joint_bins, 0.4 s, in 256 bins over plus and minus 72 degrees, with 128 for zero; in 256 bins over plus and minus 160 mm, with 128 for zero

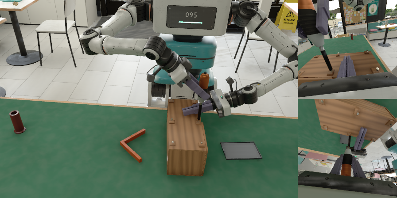R joints 78 29 -73 94 -71 66 139, 447 56 278, -13 70 -70, -98 -18 0, 33. L joints 44 54 -77 110 -43 22 -88, 401 3 152, 16 -94 -29, -99 -17 -1, 2. Torso joints 389. Base. Camera 1275 -68 813, -82 -8 -57, -10 99 1

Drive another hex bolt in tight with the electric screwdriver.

127 128 128 128 128 127 127 46 128 128 128 128 128 128 128 12 128 128 128 128
